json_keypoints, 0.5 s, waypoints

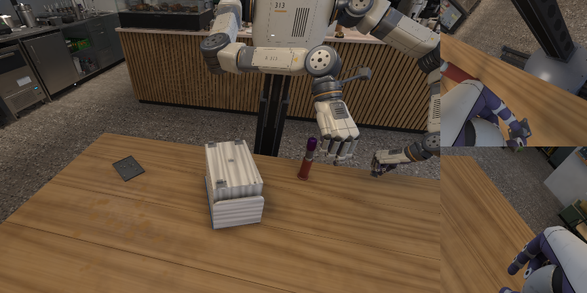R 645 123 359, 3 4 -100, 93 38 4, 8, tips 14 31 124, 15 63 126, 6 44 74, -10 40 66, -21 39 60. L 348 429 82, 0 1 -100, 44 90 1, 0, tips 15 -37 123, 16 -57 124, 7 -44 66, -10 -41 59, -21 -40 53. Base. Camera 1099 -62 712, -77 -17 -62, -21 98 0
{"right": {"points": [641.5, 118.5, 479.0, 631.8, 117.9, 358.5, 657.8, 128.4, 359.7], "thumb": [14.4, 30.5, 124.0], "index": [15.1, 63.2, 125.6], "middle": [6.3, 43.9, 74.0], "ring": [-9.7, 39.9, 65.9], "little": [-21.1, 39.3, 59.6]}, "left": {"points": [348.5, 427.1, 201.5, 352.6, 437.5, 81.6, 343.9, 419.5, 81.4], "thumb": [15.3, -37.1, 123.2], "index": [16.1, -56.8, 124.2], "middle": [6.6, -44.0, 65.8], "ring": [-9.6, -41.4, 58.9], "little": [-21.0, -40.4, 53.4]}, "base": [0.0, 0.0, 0.000]}

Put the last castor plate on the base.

{"right": {"points": [641.4, 118.4, 479.0, 631.8, 117.7, 358.5, 657.8, 128.3, 359.7], "thumb": [14.5, 30.5, 124.0], "index": [14.9, 63.1, 125.5], "middle": [6.3, 43.7, 73.5], "ring": [-9.8, 39.8, 65.3], "little": [-21.1, 39.4, 59.8]}, "left": {"points": [366.7, 346.2, 304.6, 364.5, 356.6, 184.6, 367.8, 336.6, 184.6], "thumb": [15.4, -40.0, 122.3], "index": [16.1, -54.1, 123.4], "middle": [6.6, -43.9, 65.7], "ring": [-9.7, -41.4, 59.3], "little": [-20.6, -39.7, 53.9]}}
